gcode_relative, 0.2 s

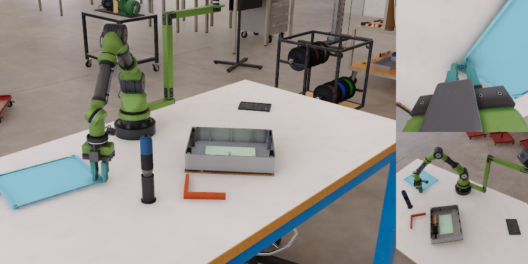R 259 -351 21, 0 -1 -100, -81 -59 1, 23. Camera 1523 -1155 803, -65 65 -39, 71 71 0

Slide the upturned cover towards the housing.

G91 G1 X-2.6 Y21.1 Z0.1 A0.3 B0.2 C2.6 S20.2
